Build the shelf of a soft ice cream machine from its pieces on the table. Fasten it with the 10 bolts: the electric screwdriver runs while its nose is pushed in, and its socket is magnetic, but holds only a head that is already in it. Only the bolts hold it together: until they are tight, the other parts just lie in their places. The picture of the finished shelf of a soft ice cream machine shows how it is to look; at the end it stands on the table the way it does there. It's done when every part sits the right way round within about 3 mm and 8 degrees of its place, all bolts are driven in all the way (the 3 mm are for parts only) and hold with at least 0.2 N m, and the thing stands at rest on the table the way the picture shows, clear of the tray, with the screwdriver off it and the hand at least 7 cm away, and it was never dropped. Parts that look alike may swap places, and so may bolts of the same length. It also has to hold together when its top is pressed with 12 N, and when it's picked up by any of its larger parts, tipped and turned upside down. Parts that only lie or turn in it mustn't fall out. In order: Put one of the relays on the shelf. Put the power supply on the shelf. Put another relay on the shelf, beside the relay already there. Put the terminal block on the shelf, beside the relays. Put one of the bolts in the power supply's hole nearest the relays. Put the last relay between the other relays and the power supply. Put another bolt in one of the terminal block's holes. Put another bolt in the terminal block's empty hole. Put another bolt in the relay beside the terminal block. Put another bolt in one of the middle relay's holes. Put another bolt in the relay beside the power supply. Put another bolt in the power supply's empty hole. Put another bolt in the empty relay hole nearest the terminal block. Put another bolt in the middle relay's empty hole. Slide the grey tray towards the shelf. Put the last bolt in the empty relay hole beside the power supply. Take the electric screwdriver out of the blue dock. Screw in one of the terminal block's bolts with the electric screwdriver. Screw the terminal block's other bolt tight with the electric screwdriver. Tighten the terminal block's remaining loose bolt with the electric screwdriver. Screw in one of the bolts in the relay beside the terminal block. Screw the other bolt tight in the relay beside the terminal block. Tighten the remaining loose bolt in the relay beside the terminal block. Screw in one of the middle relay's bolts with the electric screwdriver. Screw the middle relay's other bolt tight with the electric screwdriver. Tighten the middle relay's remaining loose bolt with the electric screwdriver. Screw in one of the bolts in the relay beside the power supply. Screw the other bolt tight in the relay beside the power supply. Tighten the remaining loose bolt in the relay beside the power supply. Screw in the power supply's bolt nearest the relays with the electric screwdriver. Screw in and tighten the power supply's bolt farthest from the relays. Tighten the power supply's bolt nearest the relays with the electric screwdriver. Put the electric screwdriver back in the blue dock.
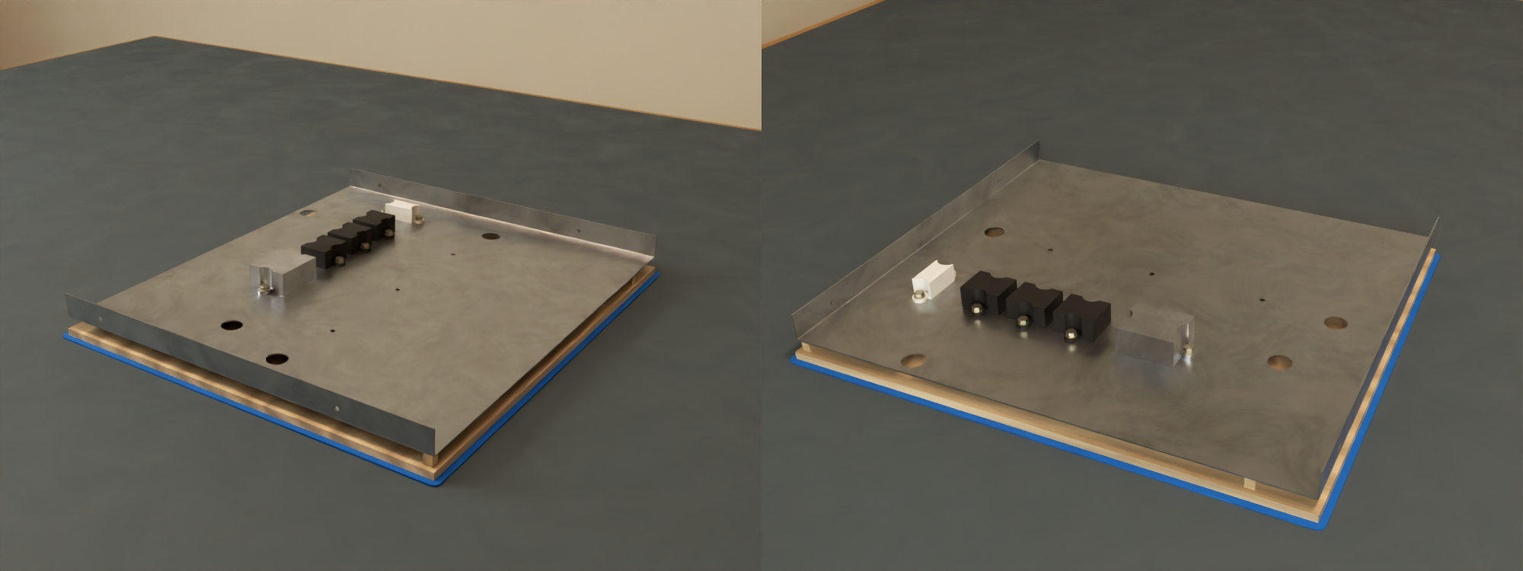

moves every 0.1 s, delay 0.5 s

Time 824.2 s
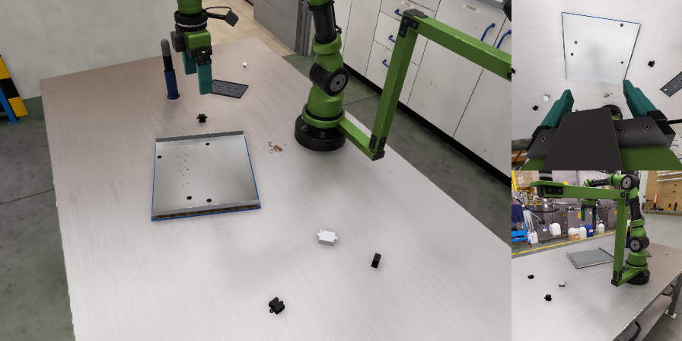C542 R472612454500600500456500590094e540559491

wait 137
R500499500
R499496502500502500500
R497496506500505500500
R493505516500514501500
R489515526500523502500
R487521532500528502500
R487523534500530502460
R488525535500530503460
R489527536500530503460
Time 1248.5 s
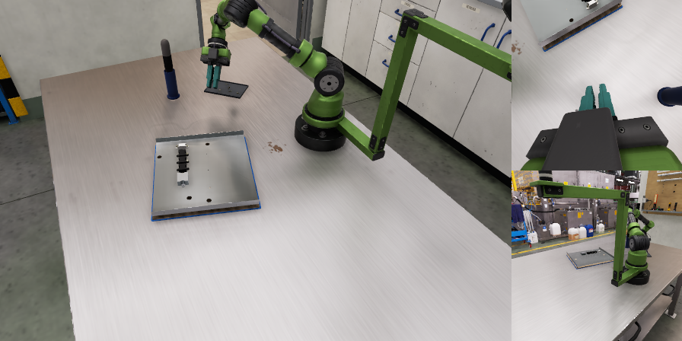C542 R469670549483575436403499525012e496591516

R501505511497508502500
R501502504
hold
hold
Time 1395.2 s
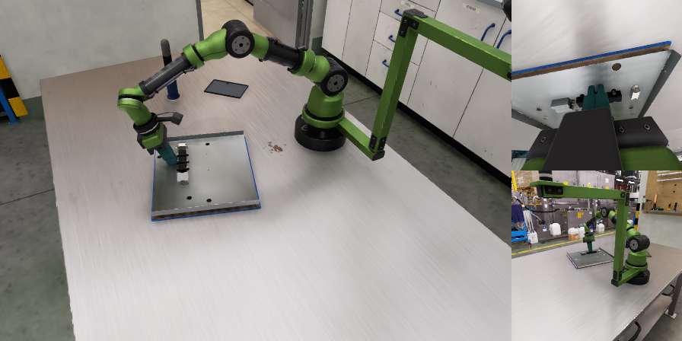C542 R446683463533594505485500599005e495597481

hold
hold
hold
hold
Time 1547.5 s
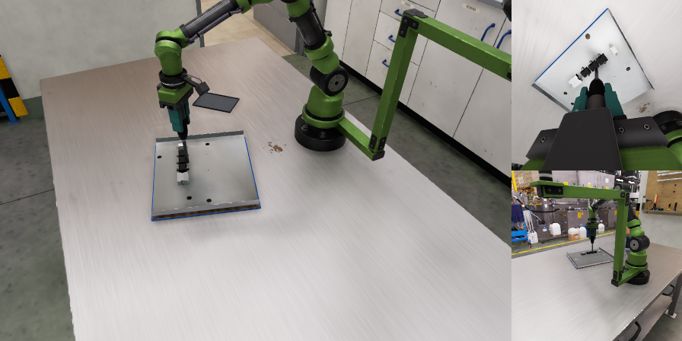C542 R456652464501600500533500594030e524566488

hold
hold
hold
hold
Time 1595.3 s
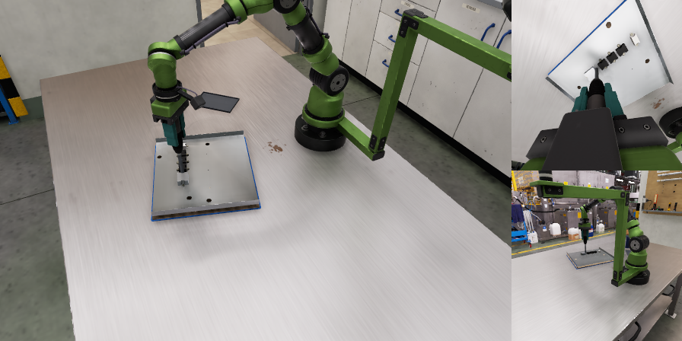C542 R454652449501600500533500594030e521570481

R492473540500500502500
R492475545501500502500
R491478548
R491481548501500502500
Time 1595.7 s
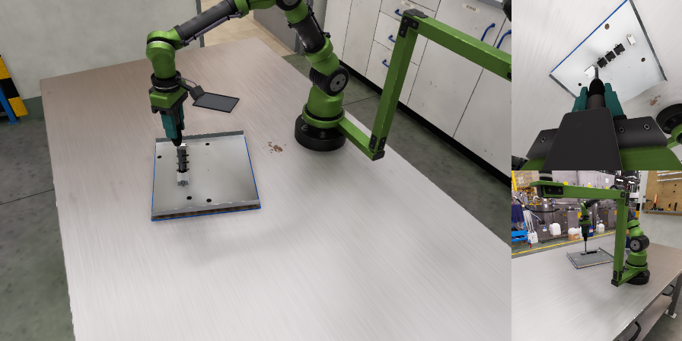C542 R454645450500600500533500594030e523568482

R490483549501500502500
R490485549501500502500
R490487551501500502500
R491488551501500502500
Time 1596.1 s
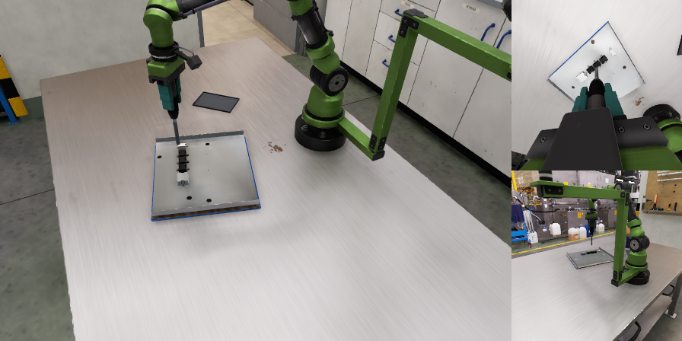C542 R451633466498600500533501594030e526565489

R491490551501500502500
R491492551501500502500
R490493551
R490494551501500502500
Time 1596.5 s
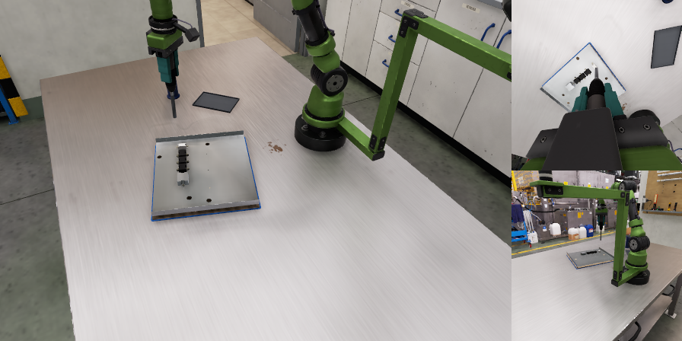C542 R448626488496600501533501594030e527563495

R490496552501500502500
R490497553501500502500
R490501552501501502500
R490504551501500503500
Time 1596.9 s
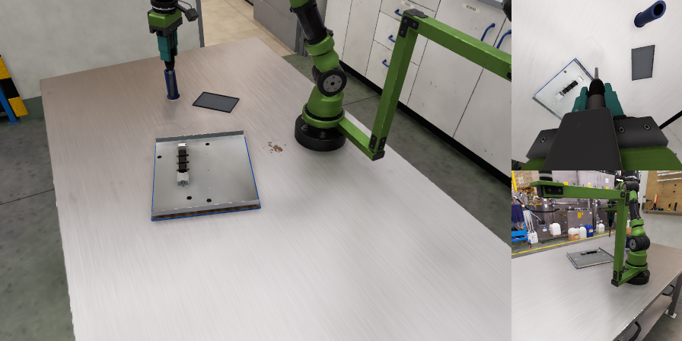C542 R444622510493600502533500595030e525564500

R490507550501500502500
R491509547501500502500
R493508536
R495505524
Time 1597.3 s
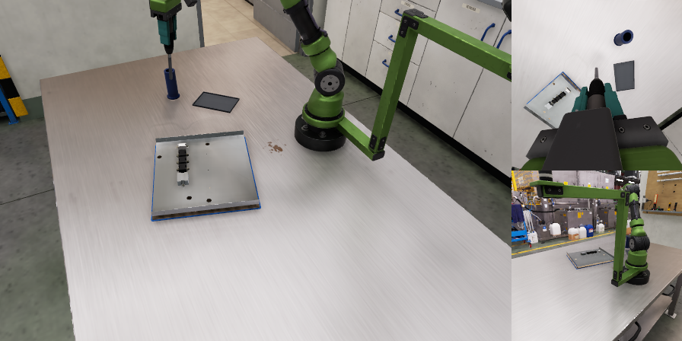C542 R440620530491600503533500595030e519568508

R498502512501500501500
R500500504
hold
R500499500
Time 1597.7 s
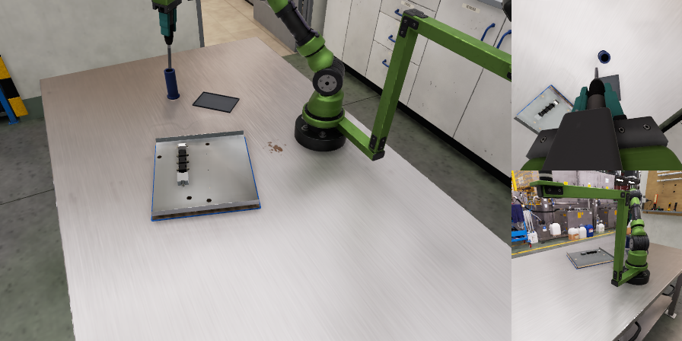C542 R436623555488599504533500594030e512574517

R500499500
hold
hold
hold
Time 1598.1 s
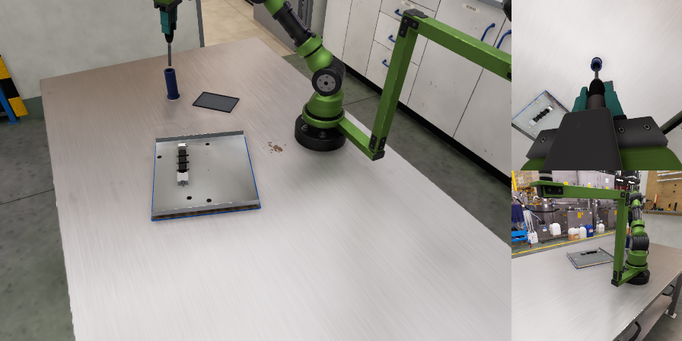C542 R435624561487599504533500594030e510577521

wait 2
R500500500
R498504500
R496510501499500499500
R495516501499500497500
R495520502499500497500
R494523502499500497500
R494525502499500497500
R494525501499500497500
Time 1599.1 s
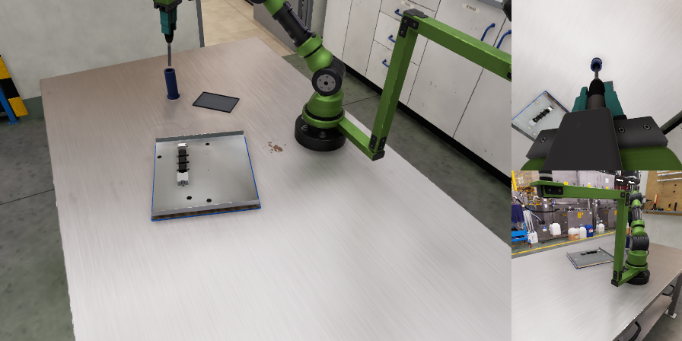C542 R435625561486599505533500594030e510577521

R495524501499500497500
R497525501499500497500
R497524501499500497500
R498520501499500497500
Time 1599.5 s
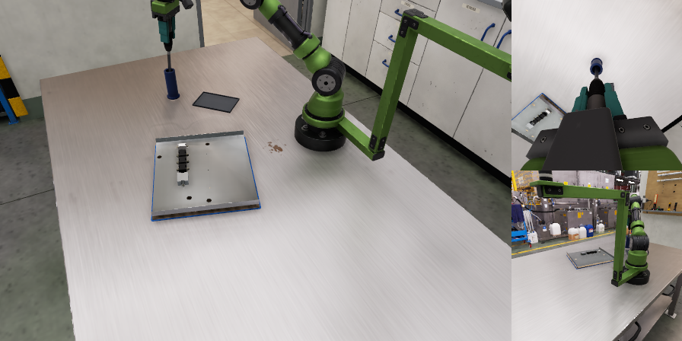C542 R433632562490599503533500595030e505582523

R499515501499500498500
R499511501499500498500
R499507500
R500504500
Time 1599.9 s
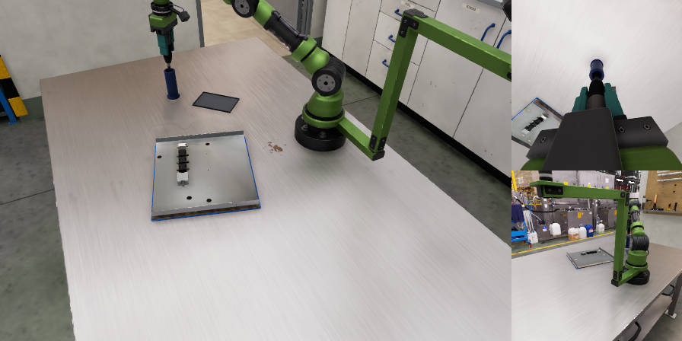C542 R430644563495600502533500594030e501588525

hold
hold
hold
hold
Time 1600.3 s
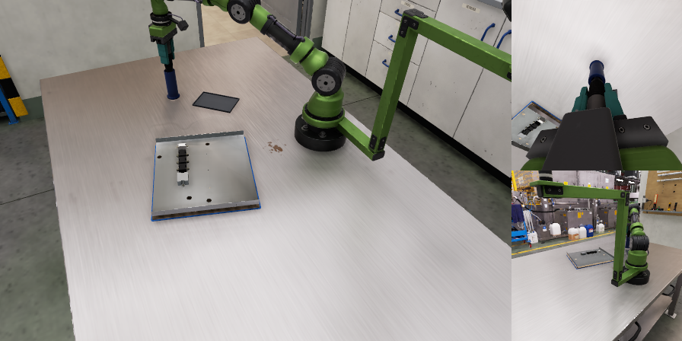C542 R429653563500600500533501594030e498593526

R500500500500500500526
hold
hold
hold
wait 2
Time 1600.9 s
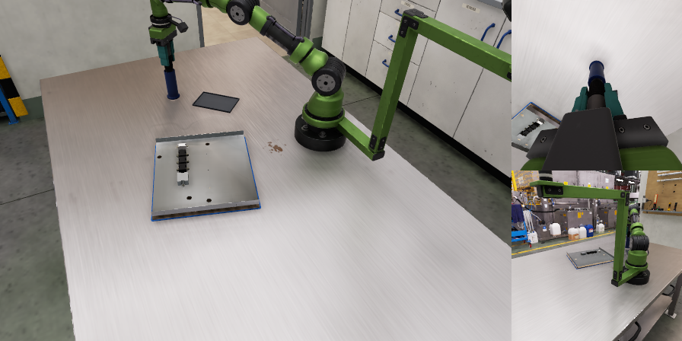C542 R429654563500600500533500594030e498594526

R500499500
R500494500
R500488500501500502500
R500478500501500504500
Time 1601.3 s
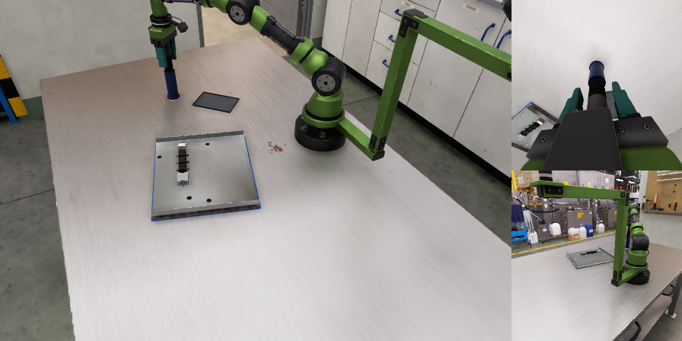C542 R429654563500600500533500594056e498594526

R500470499501500504500
R500464500502500505500
R500463500502500506500
R500464499502500505500
R500468499502500504500
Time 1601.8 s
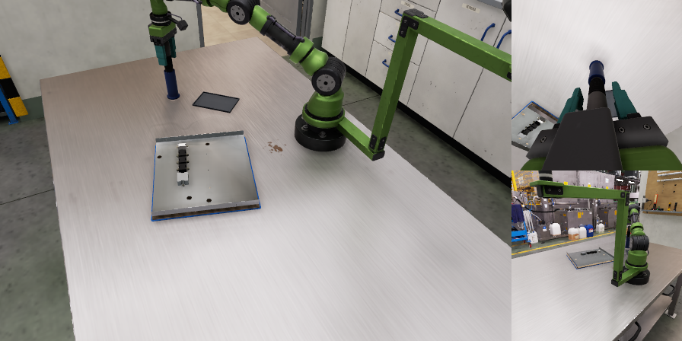C542 R429652563500600500533500594056e498592526

R500476499501500504500
R500485500
R500493501
hold
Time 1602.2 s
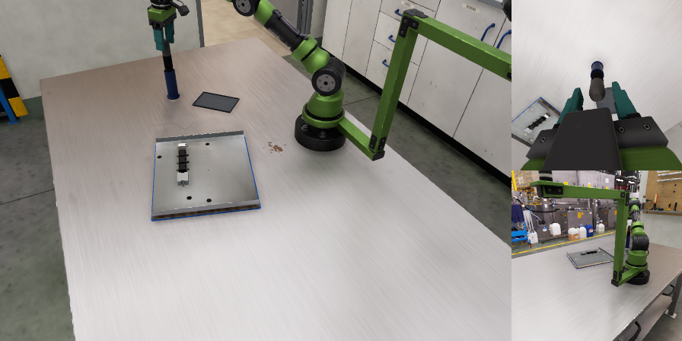C542 R429638563492600503533500594056e503586524

hold
hold
hold
hold
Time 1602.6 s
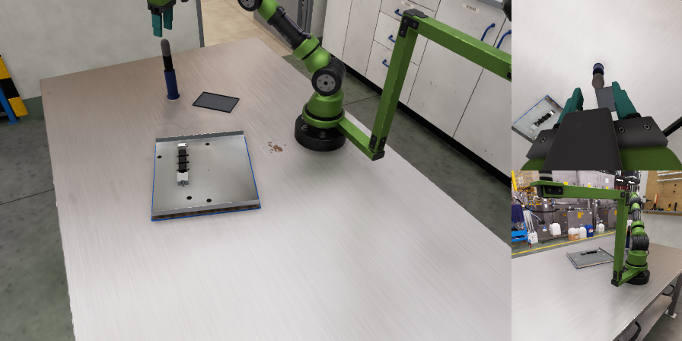C542 R429626563486599505533500594056e505583524

hold
hold
hold
hold
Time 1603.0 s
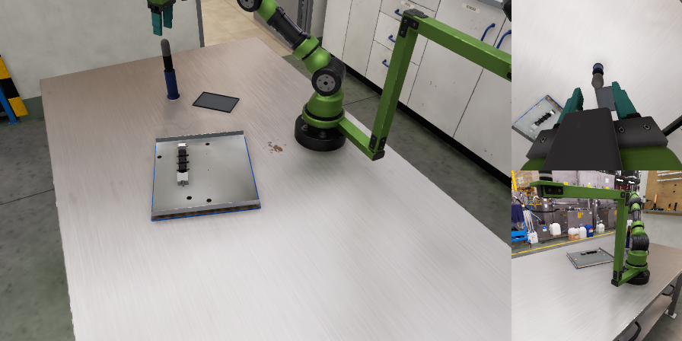C542 R429625563486599505533500594056e505584524

hold
hold
hold
hold
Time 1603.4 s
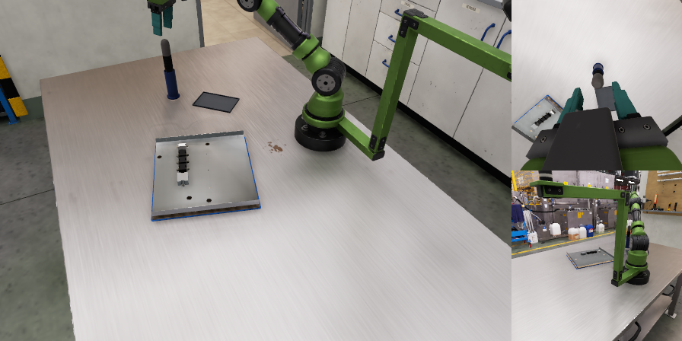C542 R429625563486599504533500594056e505584524

done
